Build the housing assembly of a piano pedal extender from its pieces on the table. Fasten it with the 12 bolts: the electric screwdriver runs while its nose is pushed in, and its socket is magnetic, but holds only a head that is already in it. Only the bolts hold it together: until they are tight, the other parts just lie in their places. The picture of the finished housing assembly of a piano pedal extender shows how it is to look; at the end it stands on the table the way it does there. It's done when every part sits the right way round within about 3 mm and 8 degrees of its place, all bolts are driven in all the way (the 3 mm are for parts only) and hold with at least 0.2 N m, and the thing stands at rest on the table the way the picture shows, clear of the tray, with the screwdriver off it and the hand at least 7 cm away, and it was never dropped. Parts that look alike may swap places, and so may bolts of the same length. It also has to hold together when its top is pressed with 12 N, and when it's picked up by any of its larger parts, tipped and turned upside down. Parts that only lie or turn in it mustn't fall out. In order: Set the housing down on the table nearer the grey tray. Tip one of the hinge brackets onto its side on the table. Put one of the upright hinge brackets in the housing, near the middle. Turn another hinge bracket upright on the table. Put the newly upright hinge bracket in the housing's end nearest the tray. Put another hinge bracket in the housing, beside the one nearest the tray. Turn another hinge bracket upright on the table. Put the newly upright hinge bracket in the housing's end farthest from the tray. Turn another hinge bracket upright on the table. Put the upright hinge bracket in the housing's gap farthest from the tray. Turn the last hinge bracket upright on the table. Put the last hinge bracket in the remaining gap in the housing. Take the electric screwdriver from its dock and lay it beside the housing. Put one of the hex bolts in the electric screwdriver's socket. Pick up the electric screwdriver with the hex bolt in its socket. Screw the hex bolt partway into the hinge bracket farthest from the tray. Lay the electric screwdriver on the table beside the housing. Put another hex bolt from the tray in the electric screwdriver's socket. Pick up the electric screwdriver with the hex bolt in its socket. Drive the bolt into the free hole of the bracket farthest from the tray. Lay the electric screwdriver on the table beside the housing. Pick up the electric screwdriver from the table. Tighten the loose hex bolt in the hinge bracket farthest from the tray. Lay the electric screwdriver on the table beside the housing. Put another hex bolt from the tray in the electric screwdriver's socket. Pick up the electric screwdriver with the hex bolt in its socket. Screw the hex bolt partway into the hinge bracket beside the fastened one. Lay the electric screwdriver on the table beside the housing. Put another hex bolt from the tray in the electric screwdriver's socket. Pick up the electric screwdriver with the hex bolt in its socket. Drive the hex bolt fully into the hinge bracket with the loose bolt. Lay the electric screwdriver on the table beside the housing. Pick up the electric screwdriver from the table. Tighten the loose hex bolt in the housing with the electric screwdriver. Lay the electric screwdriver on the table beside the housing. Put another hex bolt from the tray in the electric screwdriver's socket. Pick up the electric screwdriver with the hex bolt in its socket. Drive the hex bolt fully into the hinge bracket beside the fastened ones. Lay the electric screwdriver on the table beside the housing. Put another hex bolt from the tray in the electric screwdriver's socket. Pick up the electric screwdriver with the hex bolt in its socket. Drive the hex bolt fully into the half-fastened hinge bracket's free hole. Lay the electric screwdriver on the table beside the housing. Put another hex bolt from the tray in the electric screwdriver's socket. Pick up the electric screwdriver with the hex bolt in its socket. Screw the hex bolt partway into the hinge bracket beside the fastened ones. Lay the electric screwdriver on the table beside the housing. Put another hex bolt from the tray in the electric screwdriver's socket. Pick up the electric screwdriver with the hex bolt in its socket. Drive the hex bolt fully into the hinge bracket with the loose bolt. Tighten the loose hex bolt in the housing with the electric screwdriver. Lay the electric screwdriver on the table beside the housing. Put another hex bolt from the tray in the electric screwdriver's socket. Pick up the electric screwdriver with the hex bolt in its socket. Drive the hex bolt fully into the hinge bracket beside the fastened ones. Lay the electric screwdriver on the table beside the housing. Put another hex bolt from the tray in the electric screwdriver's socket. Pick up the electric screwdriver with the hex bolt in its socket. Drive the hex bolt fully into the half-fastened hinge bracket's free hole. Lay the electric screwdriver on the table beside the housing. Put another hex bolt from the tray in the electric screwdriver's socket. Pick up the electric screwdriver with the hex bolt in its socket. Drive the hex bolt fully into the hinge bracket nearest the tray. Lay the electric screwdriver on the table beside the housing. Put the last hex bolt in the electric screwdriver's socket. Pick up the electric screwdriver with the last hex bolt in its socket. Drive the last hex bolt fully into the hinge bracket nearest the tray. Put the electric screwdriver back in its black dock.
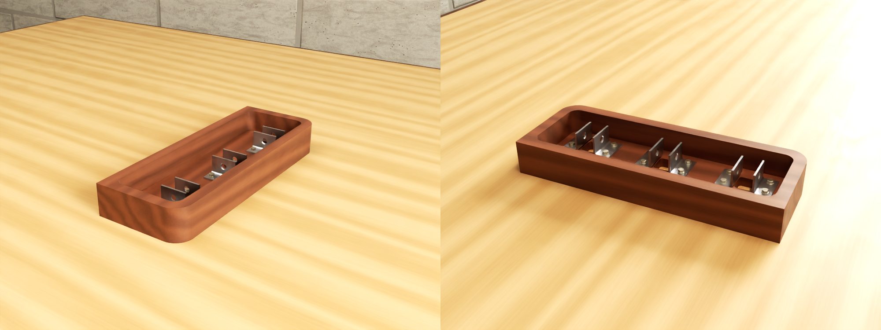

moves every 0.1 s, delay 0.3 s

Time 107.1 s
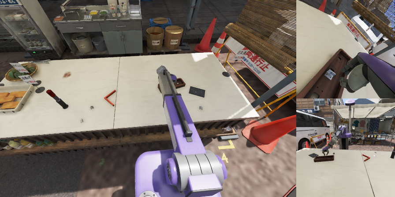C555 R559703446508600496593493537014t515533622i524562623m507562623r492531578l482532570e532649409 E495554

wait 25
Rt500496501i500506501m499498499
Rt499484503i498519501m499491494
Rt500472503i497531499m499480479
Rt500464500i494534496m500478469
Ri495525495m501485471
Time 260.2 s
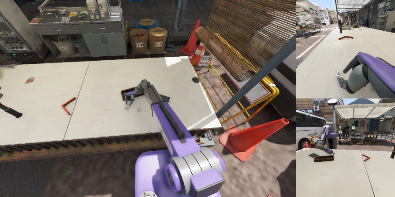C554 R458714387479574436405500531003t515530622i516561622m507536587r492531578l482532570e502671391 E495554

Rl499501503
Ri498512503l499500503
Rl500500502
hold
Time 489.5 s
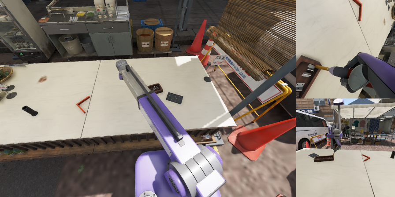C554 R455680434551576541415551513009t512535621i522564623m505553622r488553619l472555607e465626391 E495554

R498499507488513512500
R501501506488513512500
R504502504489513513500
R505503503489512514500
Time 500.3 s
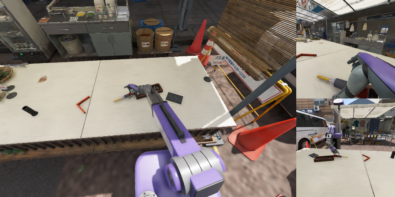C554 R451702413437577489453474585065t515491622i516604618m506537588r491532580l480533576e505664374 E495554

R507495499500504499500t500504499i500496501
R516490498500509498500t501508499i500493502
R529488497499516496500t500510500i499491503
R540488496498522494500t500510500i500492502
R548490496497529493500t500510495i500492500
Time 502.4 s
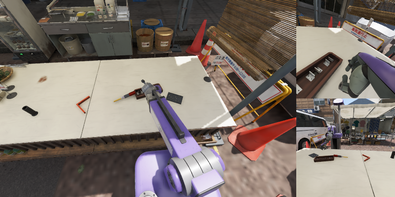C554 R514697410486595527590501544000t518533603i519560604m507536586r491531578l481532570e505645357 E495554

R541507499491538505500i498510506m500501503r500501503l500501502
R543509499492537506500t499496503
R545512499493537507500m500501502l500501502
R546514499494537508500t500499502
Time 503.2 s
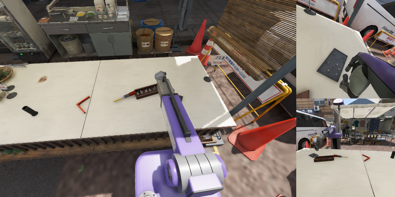C554 R545705409492598516585515450000t517536604i519560604m507536587r491531578l482533570e523646386 E495554

R522528497499517504500
R511525498499511503500
R503517498500506501500
hold
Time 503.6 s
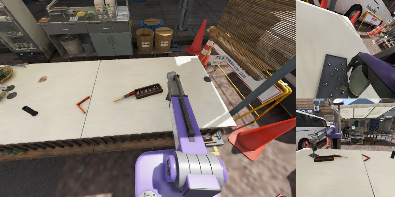C554 R560715409489598517559520421000t517536604i519560604m507536587r491531578l481533570e543652395 E495554

hold
hold
hold
hold
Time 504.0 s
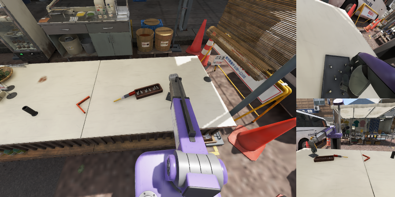C554 R562720409489598517552521417000t517536604i519560604m507536587r491531578l481533570e548659397 E495554

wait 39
R502500500
R505501502500499501500
R509503503
R511504504
R510505503500499500500
R506505502
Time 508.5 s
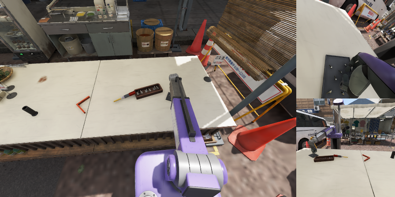C554 R562721409488598517552521417000t517536604i519560604m507536587r491531578l481533570e548659397 E495554

R502506500
R501505500
R500504499
hold
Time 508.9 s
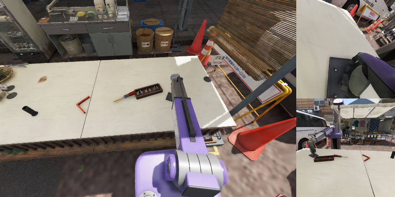C554 R565723411487598517553521418000t517536604i519560604m507536587r491531578l481533570e551661398 E495554

hold
R500500500
Ri499502502
hold
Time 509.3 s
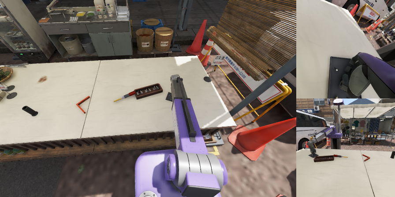C554 R566724411488598517553521418000t517536604i519559603m507536587r491531578l481533570e551662398 E495554

hold
Ri499503502
hold
Ri499503503
hold
R500501500499500500500t500501500i499501502l501500501
R500501500495500498500t500502499i500499500m500500499
R500502501491500495500t501505498i501496498m500499496r500499496l501499498
R499502501489500493500t501507497i501495497m500498496l501499496
R499501501490500493500t501504498i501496498m500498496r500499496l502499496
Rt500504499i500497499m500498496r500499496l502500496
R500501500497500498500t500503499i500497499m500498496r500499496l502500496
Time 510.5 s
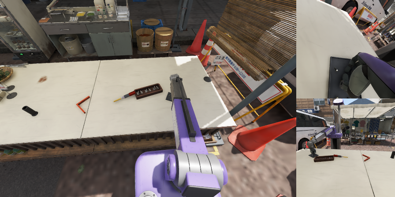C554 R566724411490599511554515417000t518538603i519557603m507536586r491531578l482532570e550663401 E495554

R500502499t500504499m500499496r500499496l501499496
Rt500502500i500498500m500499496r500499496l500499496
Rm500499496r500499496l500500498
Ri500498499m500500497
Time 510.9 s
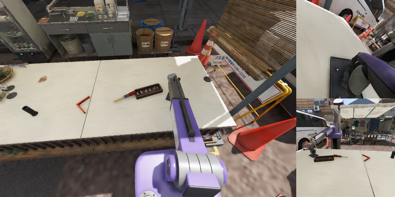C554 R566725411497600503555504416000t518542602i520554602m507533580r491530573l483531564e547666406 E495554

Rt501503499i501497498r500500497
Rt501504499i501496498m500500498r500500497
Rt501505498i501496497m500500497r500500497l500500499
Ri501495497m500500497r500500496
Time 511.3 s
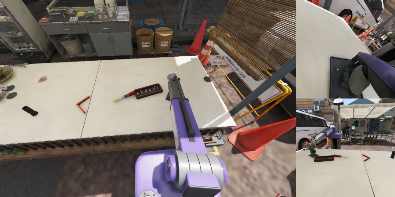C554 R566725411497600502554504416000t518542602i520554603m507532576r492529569l483531560e547666406 E495554

Rt500502499i500498499m500500499r500500499
R500500499t500500499i500501500m500500502r500500501l500500501
R500499500t500499500
R500498500
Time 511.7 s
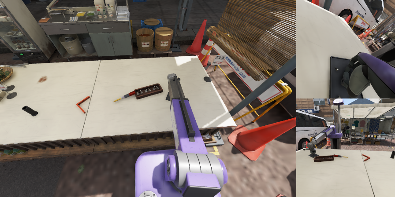C554 R566725411497600502555504416000t518543603i520554602m507533573r492529567l483531559e547666406 E495554

Rt500498501i500501500
R500498500t500498500i500502500
R500499500t500494502i499505502m500501506r500501503l500500504
R500501500t500495502m499502508r500500505
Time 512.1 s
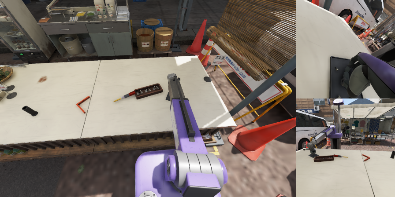C554 R565724411497600502555503416000t518542602i520555602m507533575r492529568l483531560e547666406 E495554

Rt500498501i499502501m499502508
Rr500501503l500500502
Rt500504500i500497500m500502505r499502505l500502508
Rt499505500i500496500
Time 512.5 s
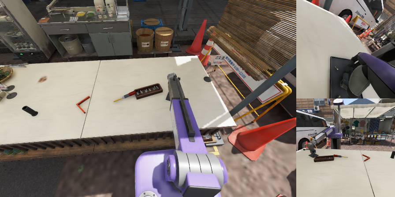C554 R565724411497600502555503416000t518538604i519559604m507533579r492529571l483531562e547666407 E495554

hold
Rt500502500i501496499
Rl500500501
R500501500
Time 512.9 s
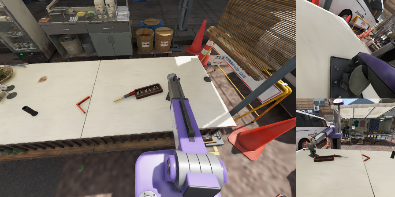C554 R565725411497600502555503416000t518540604i519556603m506536586r491531577l483532569e547666407 E495554

Rt500501500
R501501499t500498499i500498499m500500499
Rt501501498i501496497m500499497r501499496l501500498
Rt501503497i501494496m500498496l501499496
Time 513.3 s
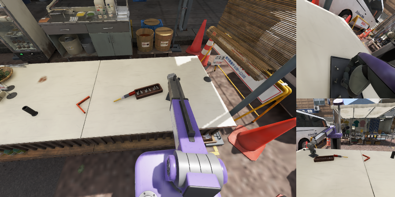C554 R565725411497600502555503416000t517542604i520554603m506536587r491531579l482532570e547666407 E495554

Rm500498496r501499496l502499496
R500500500t500505498m500498496r500499496l501499496
Rt501505498m500498496r500499496l501499496
Rm500499496r500499496l501499496
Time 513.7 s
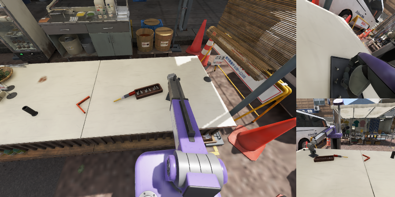C554 R565725411497600502555503416000t518541602i521552602m506535584r492531577l483532568e547666407 E495554

Rt500503498i500496497l501500498
R500499499t500501499i500499499m500500501r500500501l500500501
R500498499t500499500i501500500m500501503r500501502
R500497499i500501500l500500502
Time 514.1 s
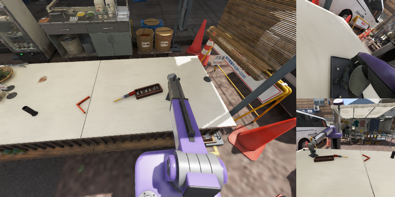C554 R565725411497600502555503416000t518542603i520553602m506533580r492529572l484530563e547666407 E495554

R501497500t500498500
Rt500496501i499505501m500501502r500500502l500501502
R501499499t500494502i499507502m500501503r499501503l499500503
Rt500496502m500501503
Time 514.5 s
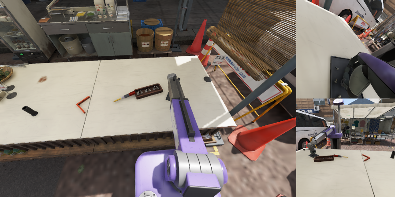C554 R565725411497600502555503416000t518541602i521553602m506534581r492530573l483530564e547666406 E495554

R500501499t500500501i499502501m500501503r499501502l499501505
Rm500501503r500501502l500501503
Ri500499500m500501502l500502504
Rt500504500i500496500
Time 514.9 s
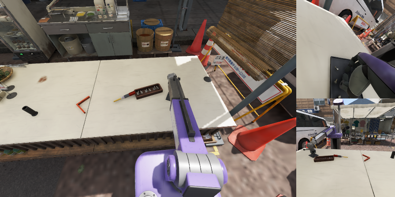C554 R565724411497600502555503416000t517536604i519559604m506535584r491531576l483530566e547666406 E495554

Rt500504500
R501501499i500496500
Rt500502500i500497499
R501501499
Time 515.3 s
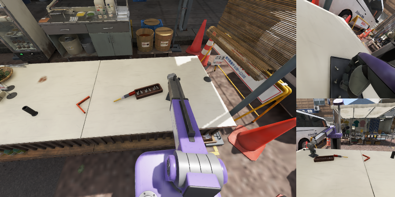C554 R565725411497600502555503416000t517538604i519558603m506536586r491532578l482532570e547666407 E495554

Rt500501500
Rt500502500
hold
hold
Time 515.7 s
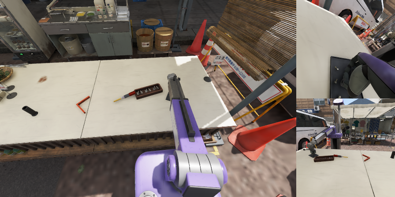C554 R566725411497600502555503416000t517541604i520554603m506536586r491532579l482532570e547666407 E495554

Rt500498500
Rt501500499i501497499m500500499r500499498l500500499
Rt501503497i501495497m500498496r500499496l501499496
R500498500
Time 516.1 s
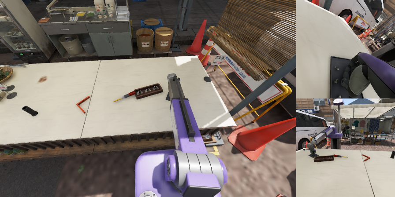C554 R565725411497600502555503416000t517542603i520554603m506536586r491532579l482532570e547666407 E495554

R500495500t500504498m500498496r500499496l502499496
R498491499t500503499m500498496r500499496l502500496
R495488498i500497498m500498496r500499496l501499496
R492488497t500502499m500499496r500499496l501499496
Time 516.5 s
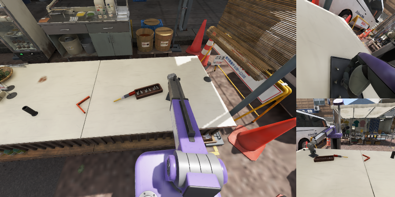C554 R565725411497600502555503416000t518542603i520553602m507534583r491531576l483531567e547666406 E495554

R491489497m500499496r500499496l500500497
R493493497i500498499r500499496
R496496498m500500497r500499496
Rt500502499r500500496
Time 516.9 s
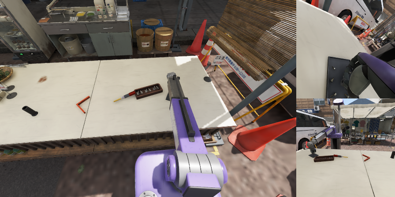C554 R563721410497600502555503416000t518541603i520552602m507532579r492530572l484530562e546663406 E495554

Ri500498499m500501498
hold
hold
hold
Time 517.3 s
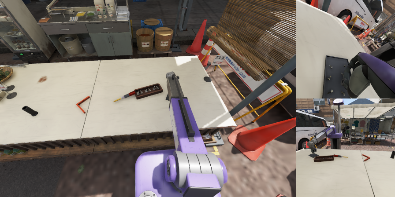C554 R562720410497600502555503416000t518542603i520551601m507532575r492529568l483531560e544661405 E495554

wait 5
Rl500500502
hold
hold
Rl501500501
hold
hold
R499498499
R493494495
R486489492
R481486490
R482487491
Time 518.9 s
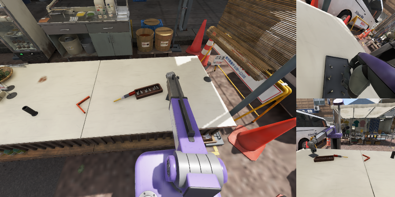C554 R562720410497600502555503416000t517542603i520551601m507533574r492529568l483531560e544661405 E495554

R488491494
hold
hold
hold
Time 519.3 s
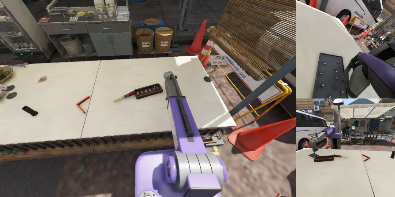C554 R556715407497600502555503416000t517542603i520551601m507533574r492529568l483531560e539658402 E495554

hold
hold
hold
hold
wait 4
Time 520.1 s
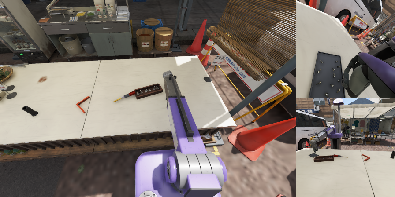C554 R554715406497600502555503416000t517542603i520551601m507533574r492529568l483531560e538657402 E495554

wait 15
Ri500499499m500500501r500500499l500500502
Rt500499500i499502501m500500504r500501503
Rt500495502i499507502m500502508r499501507l500501509
Rt500494502i499508503m500501506r499501505l499501506
Rt500495501i499507502l499501505
Rm500501503r500501503l500501504
Rm500501503l500501502
Rr500501503l500501502
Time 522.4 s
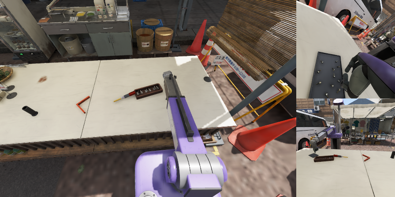C554 R554715406497600502555503416000t517538604i519558604m507534581r491530574l482531566e538657402 E495554

Rm499501503l500501502
Rm499501503
hold
hold
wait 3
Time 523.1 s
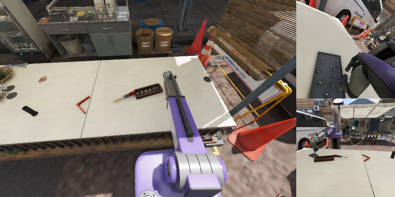C554 R554715406497600502555503416000t517536604i519560604m506536587r491532578l482533570e538657402 E495554

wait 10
R502499500500493500500
R504500500500485500500
R505500500500475500500
R505500499500469500500
R505500499500464500500
R505501499501462499500
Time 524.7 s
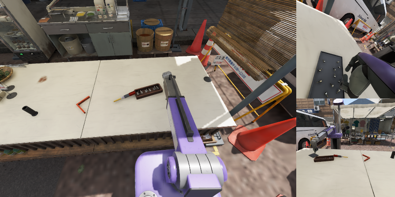C554 R555715406496600501564503423000t517536604i519560604m506536587r491532578l482533570e537657400 E495554

R505501499501461499500
R504500499501461499500
R504500499500461499500
R504501499501461500500
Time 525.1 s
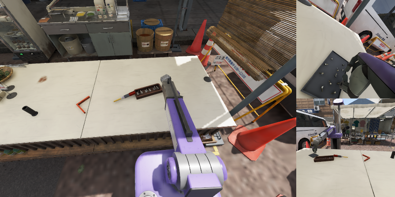C554 R557715406496600500592504461000t517536604i519560604m506536587r491532578l482533570e533657391 E495554

R505502499501461500500
R505501499501460500500
R504501499501460499500
R503501499501461500500
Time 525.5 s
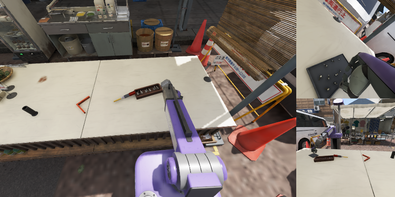C554 R559716406496600498599504510000t517536604i519560604m506536587r491532578l482533570e534657378 E495554

R502501499501461500500
R502501499501461500500
R503501499501460500500
R504501499501460501500
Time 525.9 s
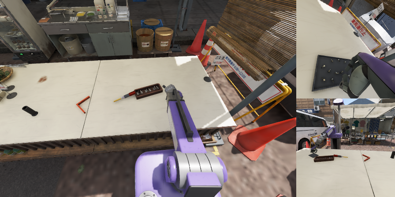C554 R560717406498600497581504558000t517536604i519560604m506536587r491532578l482533570e539657366 E495554

R505501499501461501500
R505501499501461501500
R504501500501461501500
R504501500501461501500
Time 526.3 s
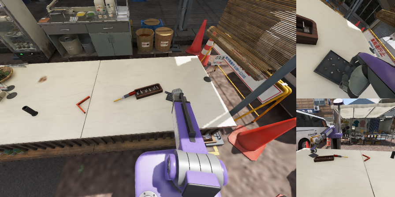C554 R561718406499600496542504591000t517536604i519560604m506536587r491532578l482533570e549657358 E495554

R504501501502461501500
R504501501501461502500
R505501501501460502500
R505501500500460502500
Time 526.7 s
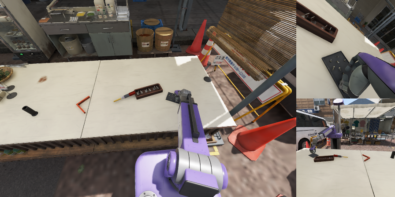C554 R562718406500600497492503600000t517536604i519560604m506536587r491532578l482533570e561658357 E495554

R505501499501460501500
R504501499500461501500
R504502499500464501500
R504502499499468501500
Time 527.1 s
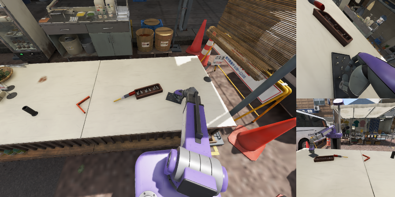C554 R564719407500600499444501583000t517536604i519560604m506536587r491532578l482533570e573659362 E495554

R504504500499475501500
R503505501499483501500
R502504501500491501500
R501501500500496501500
